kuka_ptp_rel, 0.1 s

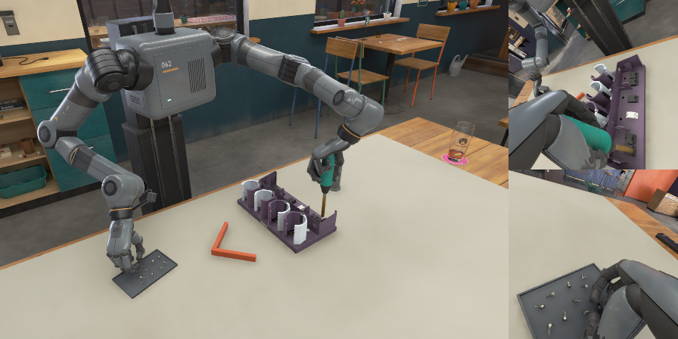R joints -41 31 -8 125 -10 -58 88, 337 -394 14, 18 18 -97, 51 -85 -6, 3, tips 17 32 107, 25 60 109, 6 44 75, -13 41 66. L joints 73 29 -57 53 103 -99 -114, 628 94 186, 15 -4 -99, 86 50 11, 28, tips 17 -25 123, 26 -71 124, 6 -69 124, -14 -43 56. Torso joints 681. Base. Camera 1042 -695 731, -57 64 -51, 75 66 -1

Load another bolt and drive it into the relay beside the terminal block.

R: PTP_REL {A1 0.26, A2 -0.26, A3 -0.22, A4 -0.65, A5 -0.33, A6 0.37, A7 0.11}
R: GRIP(2.7)
L: PTP_REL {A1 -0.20, A2 -0.08, A3 -0.05, A4 -0.06, A5 -0.15, A6 0.17, A7 -0.15}
L: GRIP(12.4)
